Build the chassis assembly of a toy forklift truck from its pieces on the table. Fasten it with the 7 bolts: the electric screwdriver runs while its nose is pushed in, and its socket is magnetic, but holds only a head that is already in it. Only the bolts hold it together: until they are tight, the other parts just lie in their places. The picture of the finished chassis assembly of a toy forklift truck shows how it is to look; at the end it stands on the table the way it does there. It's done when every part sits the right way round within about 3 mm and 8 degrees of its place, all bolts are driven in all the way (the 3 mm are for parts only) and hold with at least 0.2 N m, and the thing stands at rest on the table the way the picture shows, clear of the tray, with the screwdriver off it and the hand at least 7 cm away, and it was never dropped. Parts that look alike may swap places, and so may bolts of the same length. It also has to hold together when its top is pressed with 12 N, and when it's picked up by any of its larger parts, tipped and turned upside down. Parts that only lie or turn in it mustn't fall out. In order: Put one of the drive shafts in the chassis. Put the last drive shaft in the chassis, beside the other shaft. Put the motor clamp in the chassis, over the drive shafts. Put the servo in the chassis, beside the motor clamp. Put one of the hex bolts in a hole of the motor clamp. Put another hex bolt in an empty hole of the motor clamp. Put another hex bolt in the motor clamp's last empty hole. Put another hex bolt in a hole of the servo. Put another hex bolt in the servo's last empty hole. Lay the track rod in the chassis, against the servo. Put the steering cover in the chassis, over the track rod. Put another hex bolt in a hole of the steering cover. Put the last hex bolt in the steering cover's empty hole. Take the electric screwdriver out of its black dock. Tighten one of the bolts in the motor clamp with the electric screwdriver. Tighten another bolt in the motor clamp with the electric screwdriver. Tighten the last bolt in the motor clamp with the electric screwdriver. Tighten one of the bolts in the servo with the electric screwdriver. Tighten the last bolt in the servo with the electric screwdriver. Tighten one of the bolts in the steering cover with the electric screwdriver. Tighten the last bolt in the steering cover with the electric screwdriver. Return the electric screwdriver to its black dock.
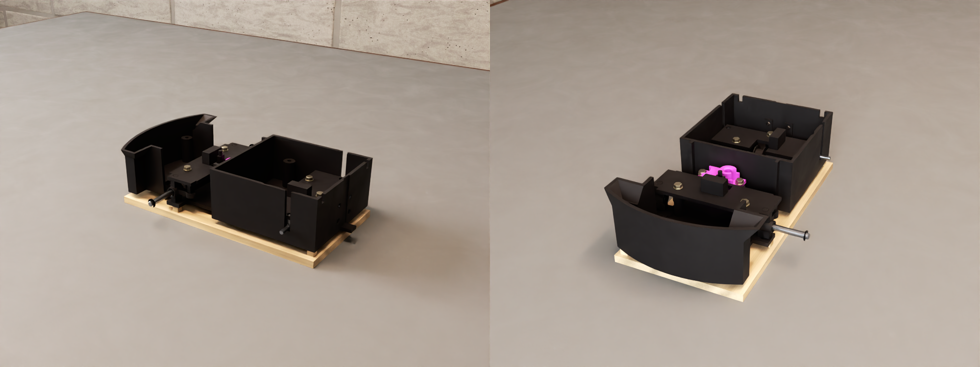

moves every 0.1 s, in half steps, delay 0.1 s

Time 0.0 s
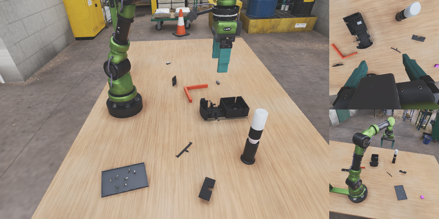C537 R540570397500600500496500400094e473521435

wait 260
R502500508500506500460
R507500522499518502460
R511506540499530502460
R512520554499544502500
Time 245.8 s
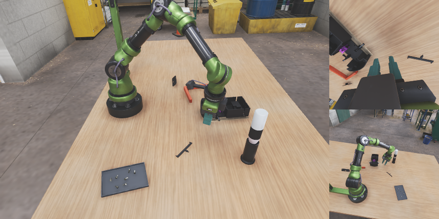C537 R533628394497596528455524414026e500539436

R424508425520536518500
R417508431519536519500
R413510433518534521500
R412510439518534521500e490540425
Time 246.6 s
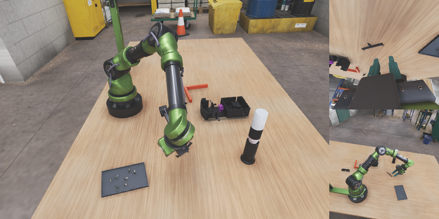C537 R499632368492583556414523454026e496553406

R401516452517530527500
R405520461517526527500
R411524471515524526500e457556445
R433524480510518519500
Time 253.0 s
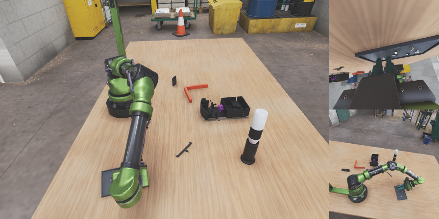C537 R469643355489567573401500485013e481573383

hold
hold
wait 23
R500496500
R500490500
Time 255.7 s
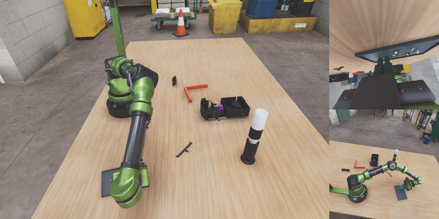C537 R469643355489567573401500485006e481573384

R502480501
R504472502
R523466508498494490500
R550462517494488477500
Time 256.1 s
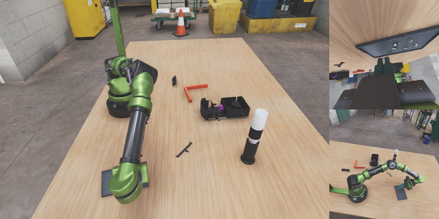C537 R471637356490568573401502484006e481568385

R574464531491480466500e535444546
R590472544489476460500
R595478551489472458500
R596482554487470457500
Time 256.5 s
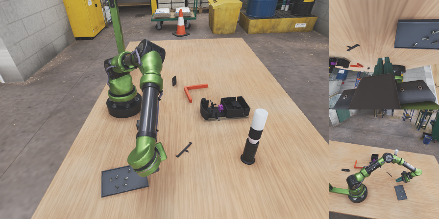C537 R486632363497574567408524469006e487559393

R595484555484470458500
R591486558481470458500e520448572
R591488560481468460500
R593488559481468460500
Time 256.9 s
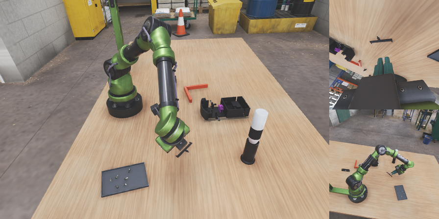C537 R506628375507581558429545445006e492547408

R591488558480466462500
R589490559478466465500
R587494562477466467500
R585498566477466467500e501474562
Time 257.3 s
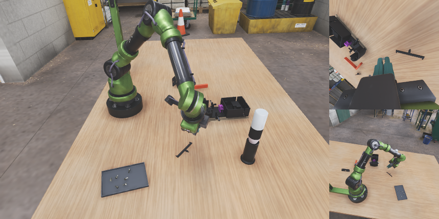C537 R526626388516587547459549423006e493538422

R582498571476466469500
R579498574475466471500
R576500575474468472500
R571504574475468475500
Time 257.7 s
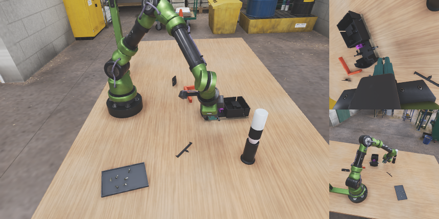C537 R543626403526590536491540409006e492532435

R569508578474468477500
R569512580473468479500
R569512582472468480500
R568512584474470481500
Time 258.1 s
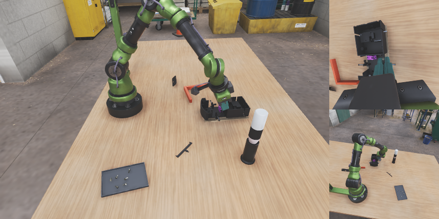C537 R558628420533591525519520404006e491530444

R560516579476476485500e509506546
R545522569482480488500
R526524545489486492500
R508526518495494497500
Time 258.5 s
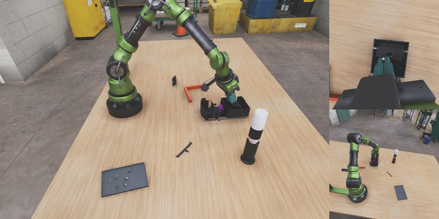C537 R570632436539591517537502407006e493531453

R501520503
hold
hold
hold
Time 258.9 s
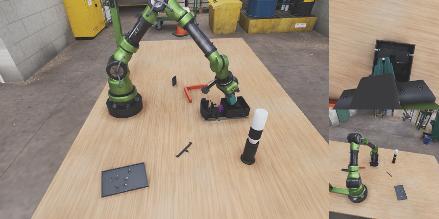C537 R570635437539591517538501407006e495533454

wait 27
R503504499
R503506499
R500506500
R498504499
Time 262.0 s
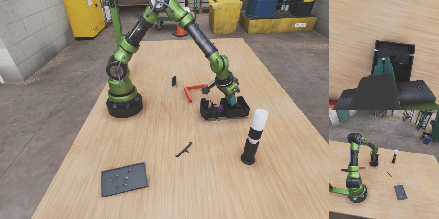C537 R570636437539591517538501408006e495533454

hold
R501502498
R500504500
R500504500
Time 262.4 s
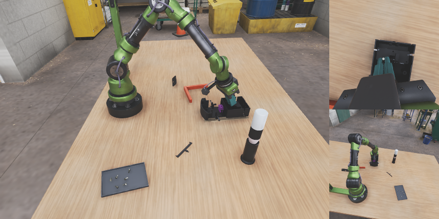C537 R570637437539591517538501408006e496533453

hold
R500502500
hold
hold
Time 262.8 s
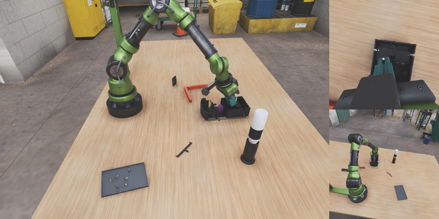C537 R570637437539591517538501407006e496534453

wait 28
R500500500500500500515
R500500500500500500504
hold
hold
hold
hold
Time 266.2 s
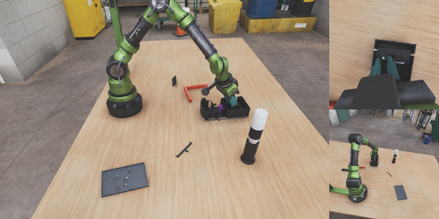C537 R570637436539591516538500407017e496533453

hold
hold
hold
hold
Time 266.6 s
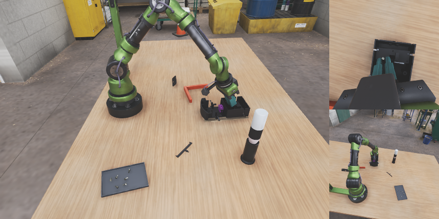C537 R570637437539591517538501407010e496533453

hold
hold
hold
hold
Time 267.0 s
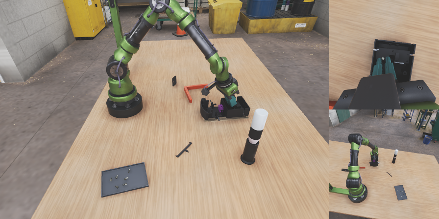C537 R570637437539591517538501407010e496533453

hold
hold
hold
hold
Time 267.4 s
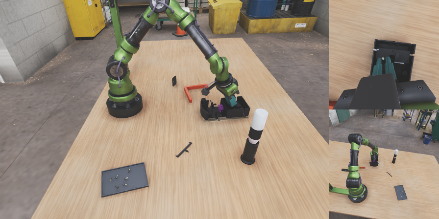C537 R570637437539591517538501407010e496533453

hold
hold
hold
hold
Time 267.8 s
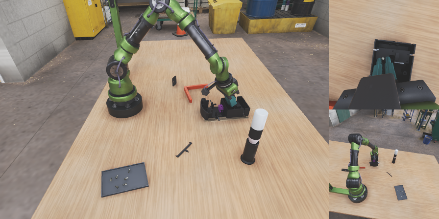C537 R570637437539591517538501407010e496533453

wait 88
R500488500
R500462500
R496436491504510502500
R488418471508526506500
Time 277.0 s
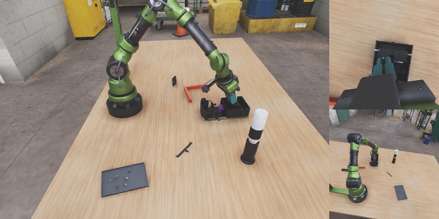C537 R570630436539591516535502407010e492530454

R478418452510544510516e465476515
R469432440513558514500
R464448435517564516500
R461460434516568513500
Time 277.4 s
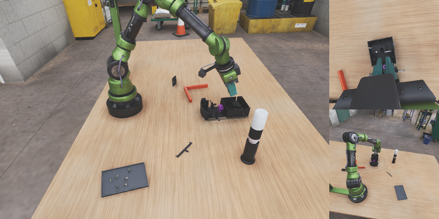C537 R564615424536593510496513401010e485526456

R460472435514568512500
R459478437514568512500
R458480439515570510500
R457482441514570508500e500500509
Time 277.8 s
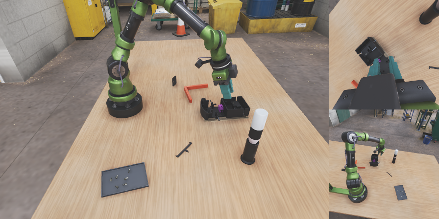C537 R556610412532595504453520414026e484525457

R453486443512570507500
R452490445511570506500
R451494447509570505500
R450494449510570503500
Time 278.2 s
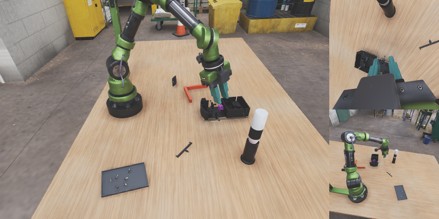C537 R546607400528596496416523451026e483525458

R449494450508570502500e515510515
R449498450508570502500
R450500453507570499500
R451498456506570497500
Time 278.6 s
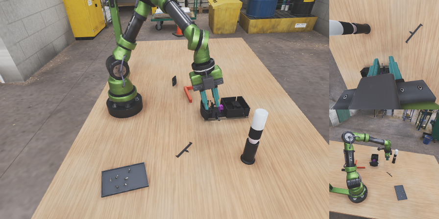C537 R535606389523597489403524502026e486527460

R452498458505570496500
R450502462505572496500
R447504463503572495500e534528513
R446506462502570492500
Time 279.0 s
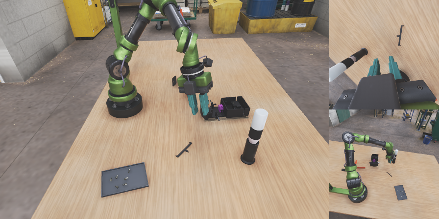C537 R523606379518596480422526557026e492532463

R445506464503570490500
R445508466501570489500
R445508466501570489500
R445508466499568488500
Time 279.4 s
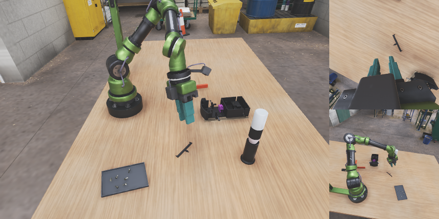C537 R511608372514595473463530588026e499538463

R444510468498568487500e539540491
R444510473497568485500
R443512474498570483500
R443514474496570482500
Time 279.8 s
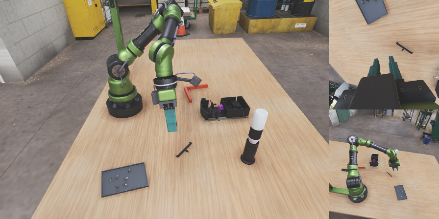C537 R501609366509594467508532594026e505544462

R445516475496568482500
R443518479494566481500
R442520481492566480500
R442524481493566478500
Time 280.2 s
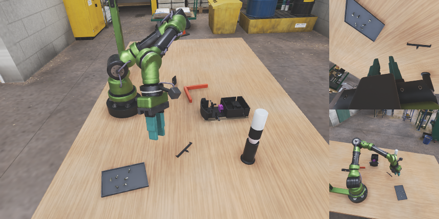C537 R487614361504591459563530572026e513554456

R443528479492566477500e530552466
R445534480490566476500
R443542483491566475500
R441550487490564472500
